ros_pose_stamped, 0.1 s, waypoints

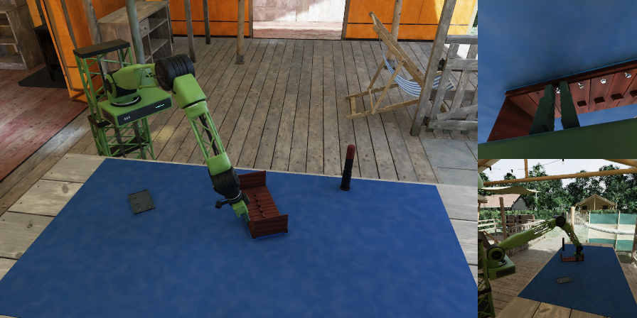R 1052 -7 16, 17 30 -94, -87 49 0, 11. Base. Camera 1900 -779 1097, -63 54 -56, 67 74 -3
pose: {position: {x: 1.0524, y: -0.0067, z: 0.0157}, orientation: {x: -0.497, y: 0.850, z: 0.088, w: 0.149}}
gripper: {position: 0.0112}
base: {forward: 0.0000, left: 0.0000, turn_left: 0.000}

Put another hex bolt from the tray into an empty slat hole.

pose: {position: {x: 1.0500, y: -0.0083, z: 0.0250}, orientation: {x: -0.497, y: 0.850, z: 0.087, w: 0.149}}
base: {forward: 0.0001, left: 0.0001, turn_left: 0.000}
